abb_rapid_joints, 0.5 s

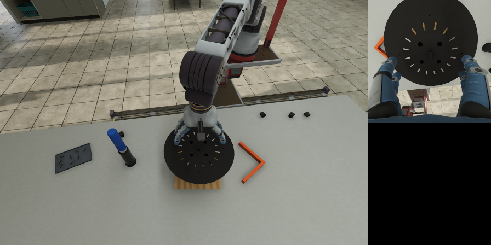R joints 32 60 39 0 83 66, 937 -399 211, -2 2 -100, -14 -99 -2, 126, tips 18 -74 147, 18 74 147, -18 74 147, -18 -74 146. Torso joints 380. Base. Camera 1234 -475 672, -62 6 -78, 13 99 -3
MoveAbsJ [32.0,59.6,39.1,0.5,82.8,65.8], vmax, fine, tool0;
g_MoveTo 126.1;
Set_thumb [18.4,-74.3,146.6];
Set_index [18.4,73.7,146.8];
Set_middle [-18.4,73.7,146.7];
Set_ring [-18.4,-73.7,146.4];
Set_torso [380.0];
Set_base [0.0,0.0,0.0];

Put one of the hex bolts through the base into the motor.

MoveAbsJ [32.0,60.0,29.6,0.5,91.9,65.9], vmax, fine, tool0;
Set_thumb [18.4,-75.0,146.4];
Set_index [18.4,74.1,146.7];
Set_middle [-18.4,74.1,146.6];
Set_ring [-18.4,-74.1,146.3];
Set_base [0.0,-0.1,0.0];
